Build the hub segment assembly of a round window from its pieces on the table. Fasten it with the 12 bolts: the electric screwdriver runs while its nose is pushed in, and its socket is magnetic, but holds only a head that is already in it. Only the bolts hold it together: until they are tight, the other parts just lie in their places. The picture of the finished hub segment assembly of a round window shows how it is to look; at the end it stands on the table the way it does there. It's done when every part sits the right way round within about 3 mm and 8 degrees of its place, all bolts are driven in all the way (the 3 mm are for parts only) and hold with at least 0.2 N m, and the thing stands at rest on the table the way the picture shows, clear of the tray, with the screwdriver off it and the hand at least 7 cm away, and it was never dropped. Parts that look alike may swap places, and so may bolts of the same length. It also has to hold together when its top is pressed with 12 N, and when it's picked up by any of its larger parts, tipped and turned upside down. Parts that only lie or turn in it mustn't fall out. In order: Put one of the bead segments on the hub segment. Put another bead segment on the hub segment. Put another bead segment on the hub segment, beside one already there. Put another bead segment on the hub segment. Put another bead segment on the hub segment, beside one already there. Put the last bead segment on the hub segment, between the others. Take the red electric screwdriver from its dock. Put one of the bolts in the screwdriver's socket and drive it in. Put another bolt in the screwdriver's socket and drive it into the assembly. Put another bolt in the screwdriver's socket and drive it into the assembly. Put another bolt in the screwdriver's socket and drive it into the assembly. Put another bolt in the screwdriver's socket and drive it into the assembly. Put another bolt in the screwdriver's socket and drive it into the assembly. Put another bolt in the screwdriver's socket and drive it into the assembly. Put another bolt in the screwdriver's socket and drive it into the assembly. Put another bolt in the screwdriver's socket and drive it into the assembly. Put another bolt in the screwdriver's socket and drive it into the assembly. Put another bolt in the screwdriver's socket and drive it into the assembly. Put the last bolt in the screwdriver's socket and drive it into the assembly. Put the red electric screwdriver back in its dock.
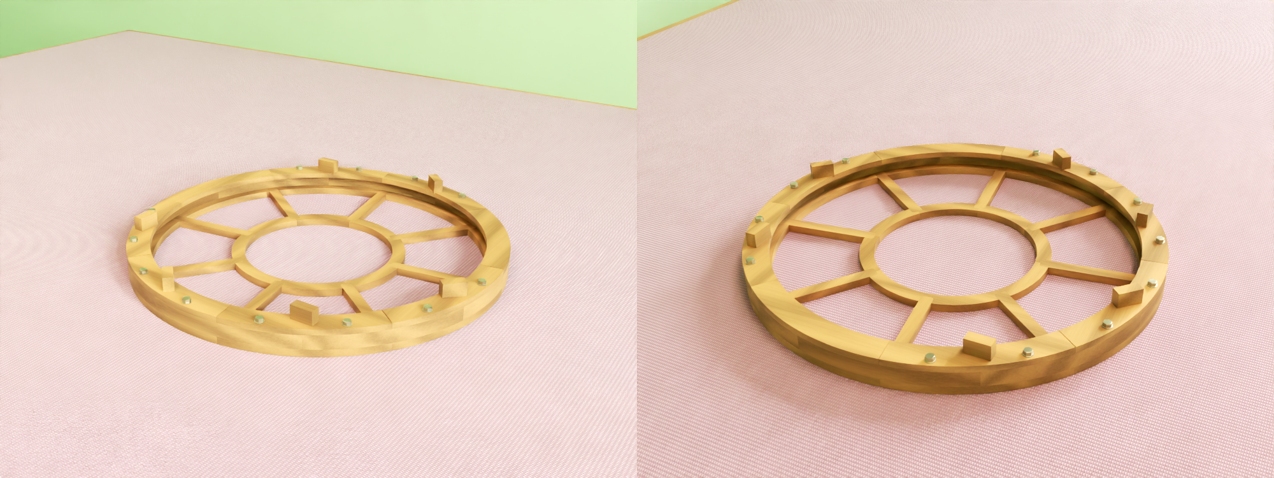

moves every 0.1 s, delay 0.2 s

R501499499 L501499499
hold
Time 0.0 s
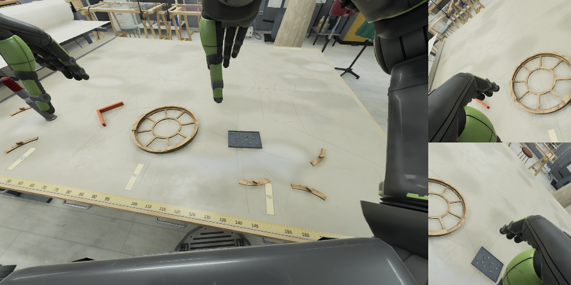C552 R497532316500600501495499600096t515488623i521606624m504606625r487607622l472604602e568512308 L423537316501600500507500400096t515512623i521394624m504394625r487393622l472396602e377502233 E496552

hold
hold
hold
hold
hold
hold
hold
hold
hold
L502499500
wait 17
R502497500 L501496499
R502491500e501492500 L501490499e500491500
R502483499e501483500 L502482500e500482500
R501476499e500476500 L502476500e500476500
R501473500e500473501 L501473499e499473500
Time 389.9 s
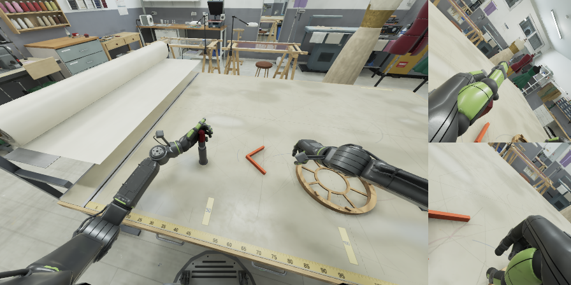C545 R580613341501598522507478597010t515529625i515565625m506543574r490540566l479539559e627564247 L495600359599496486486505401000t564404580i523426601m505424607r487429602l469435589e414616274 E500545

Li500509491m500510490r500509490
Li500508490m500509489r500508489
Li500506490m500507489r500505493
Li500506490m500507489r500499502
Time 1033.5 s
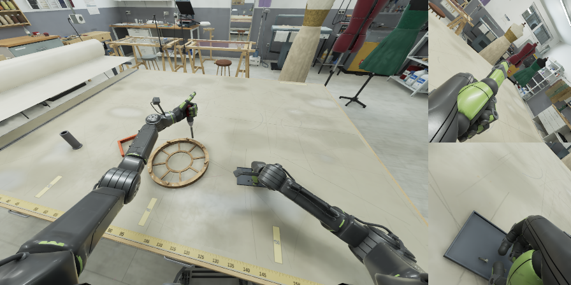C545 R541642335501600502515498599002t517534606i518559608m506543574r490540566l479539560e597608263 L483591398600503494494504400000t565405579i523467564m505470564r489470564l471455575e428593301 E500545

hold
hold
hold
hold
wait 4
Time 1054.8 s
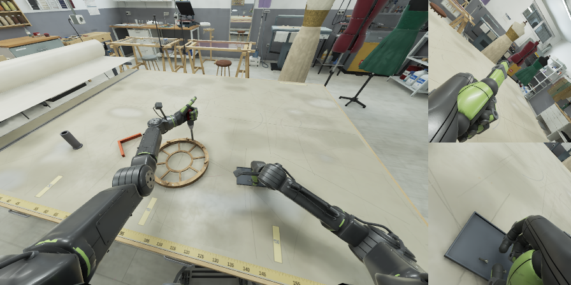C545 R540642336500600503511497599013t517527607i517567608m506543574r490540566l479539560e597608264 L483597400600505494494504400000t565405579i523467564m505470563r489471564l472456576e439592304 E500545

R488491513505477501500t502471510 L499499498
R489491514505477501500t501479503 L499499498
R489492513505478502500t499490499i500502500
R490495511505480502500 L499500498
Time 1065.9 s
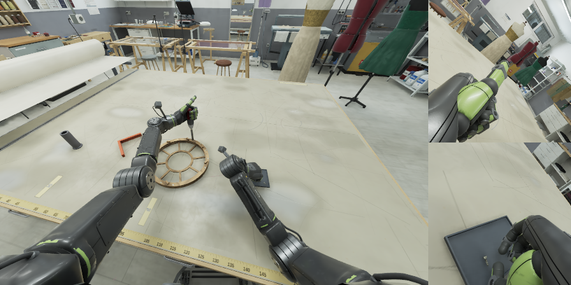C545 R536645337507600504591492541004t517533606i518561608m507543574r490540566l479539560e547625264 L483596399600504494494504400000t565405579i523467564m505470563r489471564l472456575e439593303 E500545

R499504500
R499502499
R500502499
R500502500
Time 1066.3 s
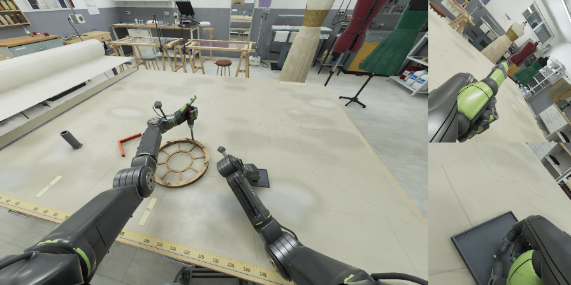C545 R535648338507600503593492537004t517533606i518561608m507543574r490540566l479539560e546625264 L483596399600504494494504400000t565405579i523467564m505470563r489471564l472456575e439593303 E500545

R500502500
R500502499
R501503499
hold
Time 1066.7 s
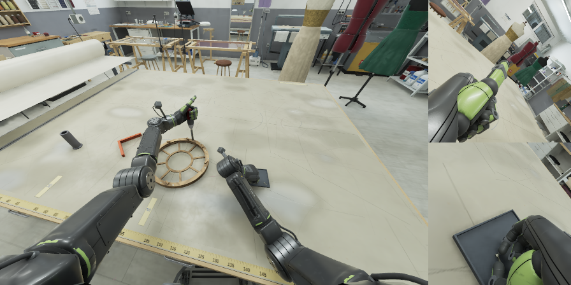C545 R535649338507600503593492537003t517534606i518561608m507543574r490540566l479539560e546625264 L483596399600504494494504400000t565405579i523467564m505470563r489471564l472456575e439593303 E500545

hold
Rt501500501i500499500
Rt501503499i501496498m500500499r500500499l500500499
Rt501506498i501494497m500500497r500500497l500500497
Rt501506498i501494497
Rm500500497r500500497l501500497
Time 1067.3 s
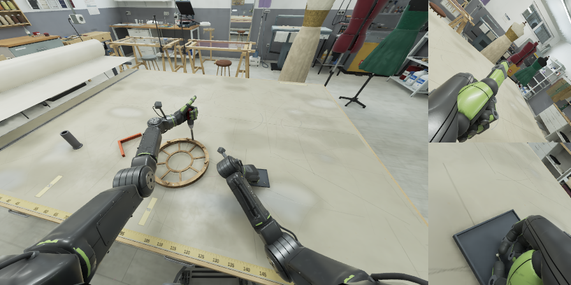C545 R535649338507600503593492537002t517534605i518560607m507543574r490540566l479539560e546625264 L483596400600504494494504400000t565405579i523467564m505470563r489471564l472456575e439593303 E500545

Rt500502500i500498500m500500497r500500497l501501498
Rt500502500i500498500m500500497l501501498
Rt500502500i500498500m500500497r500500497l500500498
Rt500503500i500497500m500500497r500500497l500500498
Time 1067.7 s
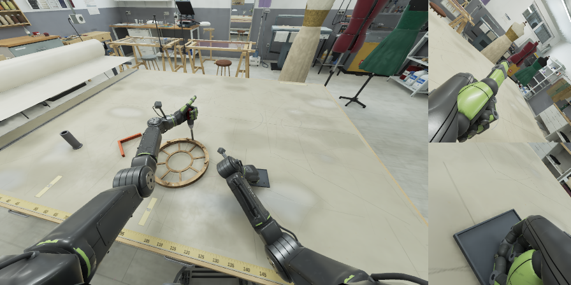C545 R535650338507600503593492537000t518540603i519554605m507543569r490540562l479540556e546625263 L483596399600504494494504400000t565405579i523467564m505470563r489471564l472456575e439593303 E500545

R500499499m500500497l500500498
R500498499t500504499i500496499m500500497r500501498l500500498
R501498499m500501498r500501498l500501498
R501497499i501496498m500501498
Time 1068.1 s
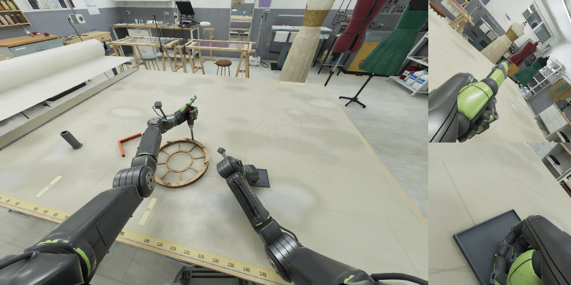C545 R535649338507600503593492537000t518540604i519554606m507543566r490540559l479540553e546625264 L483596399600504494494504400000t565405579i523467564m505470563r489471564l472456575e439593303 E500545

R500497499t500501500i500498499m500501500r499502499
Rt500502500m500500501r499502501l500500501
R500497499i501497499
R500493499t501503499i501496498
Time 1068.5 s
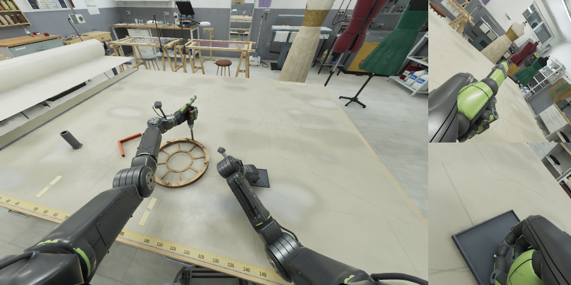C545 R535649338507600503593492537000t518541604i519554606m507544563r490541557l479541552e546625264 L483596399600504494494504400000t565405579i523467564m505470563r489471564l472456575e439593303 E500545

R500489499t501504498i501495498r500500499
R500487500t501505497i501495497m500501499l500501499
R500488500e494498502
R500492500i501495497r500501499
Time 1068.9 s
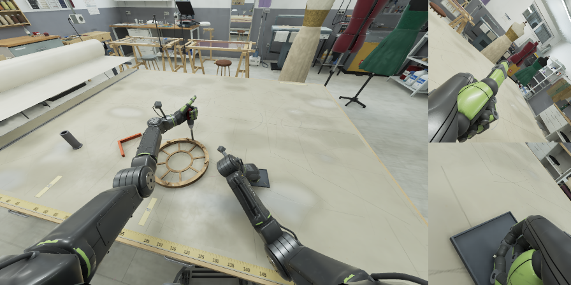C545 R535646338507600503593492537000t518541605i519553607m507544565r490542558l478541553e546625264 L483596399600504494494504400000t565405579i523467564m505470563r489471564l472456575e439593303 E500545

Rm500500499r500501499l500500499
R501499499
hold
hold
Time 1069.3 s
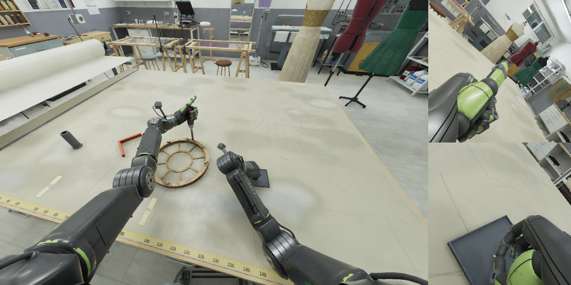C545 R535643338507600503593492537000t518541605i520553607m507545563r490543556l478542551e544624265 L483597399600504494494504400000t565405579i523467564m505470563r489471564l472456575e439593303 E500545

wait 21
Rt501505498
hold
hold
hold
hold
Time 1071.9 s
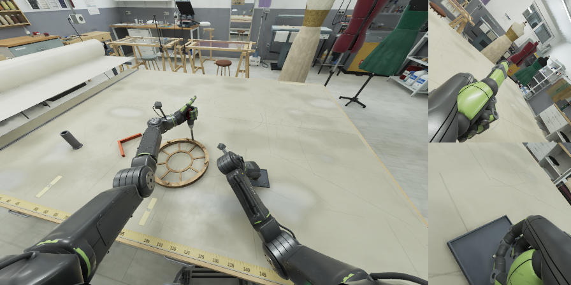C545 R535643338507600503593492537000t518541605i520553607m507545563r490543556l478542551e544624265 L483597399600504494494504400000t565405579i523467564m505470563r489471564l472456575e439593303 E500545

Ri500494496
hold
hold
hold
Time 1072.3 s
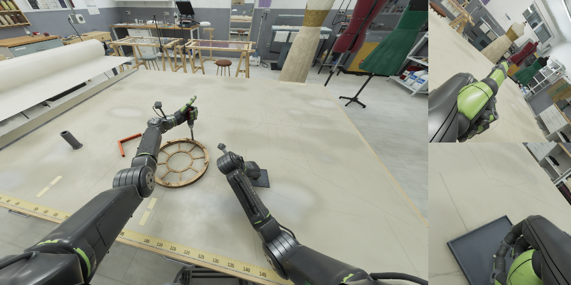C545 R535643338507600503593492537000t518541605i519553607m507545563r490543556l478542551e544624265 L483597399600504494494504400000t565405579i523467564m505470563r489471564l472456575e439593303 E500545

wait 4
L499500498
R498496498503498502500 L495499490505500497500
R496491497506496505500e508504494 L489498479511500493500
R493486495510493509500 L485499473515500492500
R491483495513491512500e515507483 L485501473515500491500
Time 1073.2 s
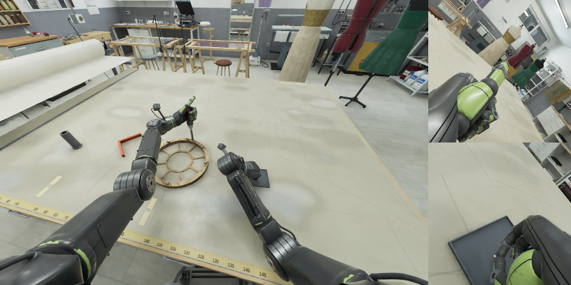C545 R534641337504600508592493539000t518541605i519553607m507545563r490543556l478542551e546625263 L481596395600499495495512401000t565405579i523467564m505470563r489471564l472455575e439598299 E500545

R490482494514490514500 L485502473515501491500
R490482495514490515500e516506479 L486504473515501491500
R490482495514490515500 L486506474515500491500
R490482495513490516500e519504481 L486506475514500492500
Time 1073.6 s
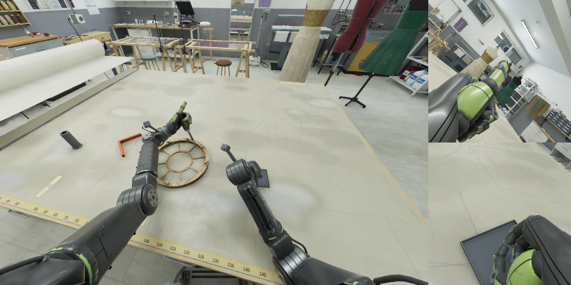C545 R529634336481594527585502552000t518541605i519553607m507545563r490543556l478542551e552628255 L474597384599487493497535406000t565405579i523467564m505470563r489471564l471455575e440606293 E500545

R489483496512489517500e529501487 L489499480509501495500
R489485497512489517500e531499488 L493488487503501498500
R488487496511490517500 L497475487497503499500
R487489496510490518500 L499466483491507499500
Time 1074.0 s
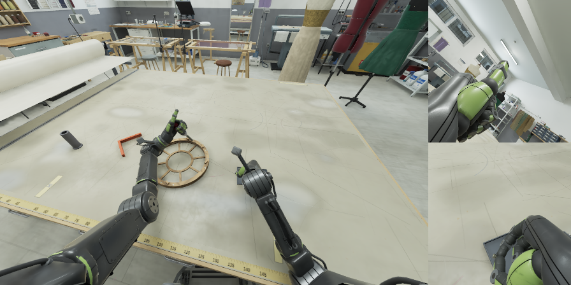C545 R524627335458582538576509565000t518541605i519553607m507545563r490543556l478542551e560629249 L469597376598480490501548412000t565405579i523467564m505470563r489471564l471455575e441609290 E500545

R486491496509489519500 L501461482484513498500e488508489
R485493497508489519500 L503460483478517498500e471504492
R484496497507490519500 L507461484476519499500e461498496
R482498497506490520500 L512462484475519501500e457492501
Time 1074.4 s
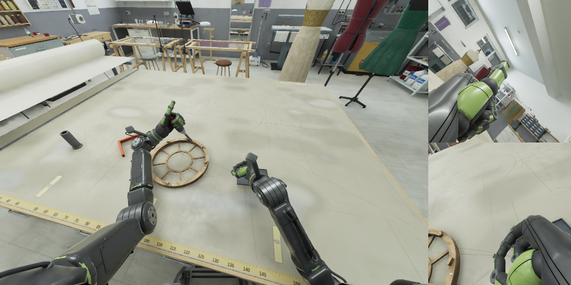C545 R515622334428558539558519579000t518541605i519553607m507545563r490543556l478542551e569629239 L469580369594474479486526405000t565405579i523467564m505470563r489471564l471455575e436614284 E500545

R481499497505489520500 L518464483481515502500e470491503
R481500496504490520500 L525465482488509501500
R485500497502492517500 L532466483492506501500
R489500497501494512500e513495504 L535467484493505502500
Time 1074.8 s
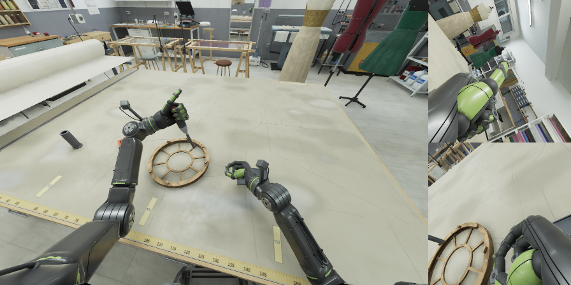C545 R506620333409530530538526589000t518541605i519553607m507545563r490543556l478542551e574627234 L477565361589468467464497407000t565405579i523467564m505470563r489471564l471455575e424612284 E500545

R494500498501496507500 L537468484494505502500
L537469485495505502500
L531474488495504501500
L522481491496502501500
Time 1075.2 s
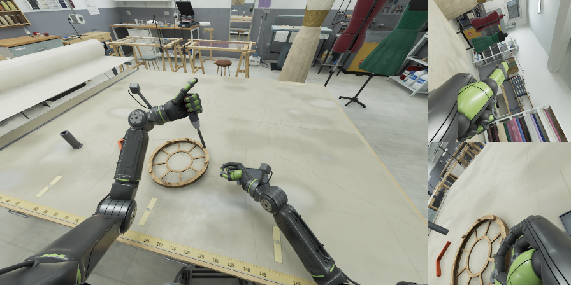C545 R503620332405518524529529591000t518541605i519553607m507545563r490543556l478542551e578626235 L491553355587467463458488410000t565405579i523467564m505470563r489471564l471455575e425610287 E500545

L512489494
Rt500505497
hold
hold
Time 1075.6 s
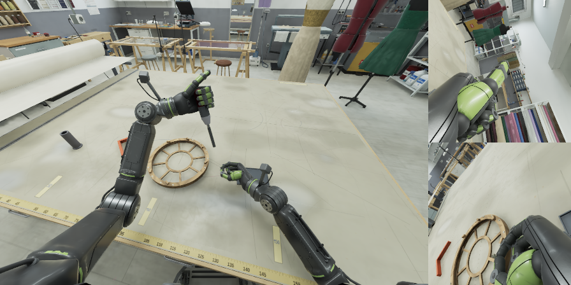C545 R503620332405518524529529591000t518541605i519553607m507545563r490543556l478542551e578626235 L499546351586466463455484412000t565405579i523467564m505470563r489471564l471455575e427607291 E500545

hold
L500498499
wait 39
R498494500501502499500
R494482504504506498500
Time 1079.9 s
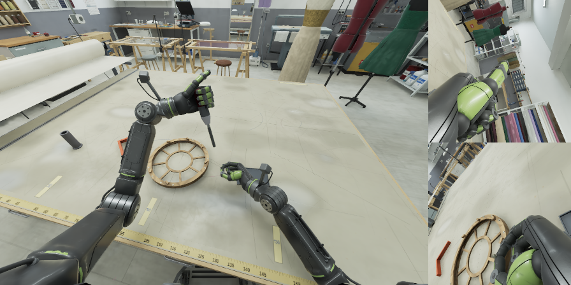C545 R503620332405519524529529591000t518541605i519553607m507545563r490543556l478542551e578626235 L499546351586466463455484412000t565405579i523467564m505470563r489471564l471455575e427607291 E500545

R491474508507510497500
R490471509508512497500e464508502
R492472509508512496500e474505508
R493471510508512496500e477503513
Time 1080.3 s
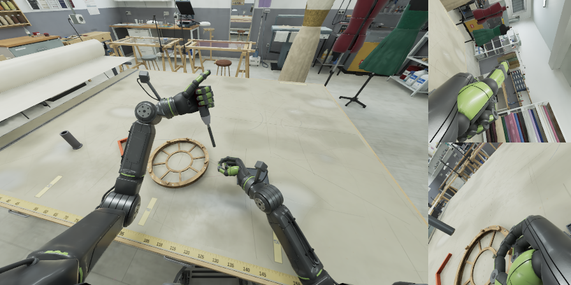C545 R500611336410520538542520589000t518541605i519553607m507545563r490543556l478542551e565630235 L499546351586465463455484412000t565405579i523467564m505470563r489471564l471455575e428607291 E500545

R495475508506511497500e481502513
R497485504
hold
hold
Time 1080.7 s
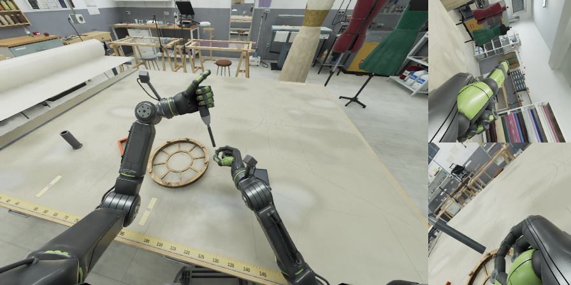C545 R498602340417520552555511583000t518541605i519553607m507545563r490543556l478542551e558630239 L499546352586465463455484412000t565405579i523467564m505470563r489471564l471455575e428607291 E500545

hold
hold
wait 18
R500498499501500501500e504499502
R499497500501498503500
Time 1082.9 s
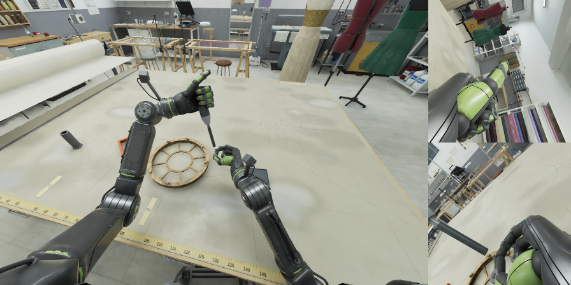C545 R498601340417520552555511583000t518541605i519553607m507545563r490543556l478542551e557631240 L499546351586465463455484412000t565405579i523467564m505470563r489471564l471455575e427607291 E500545

R498496501500497504500e511498508
R499496501500498504500t499505497e513497509
R500495500
R500494500500499501500e508498509
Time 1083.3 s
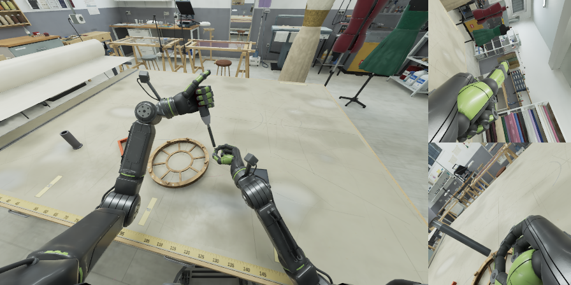C545 R497600341415516550552513584000t518541605i519553607m507545563r490543556l478542551e560630241 L499546351586465463455484412000t565405579i523467564m505470563r489471564l471455575e427607291 E500545

Re509498509
R499498498e508498505
R501499498
R502499499
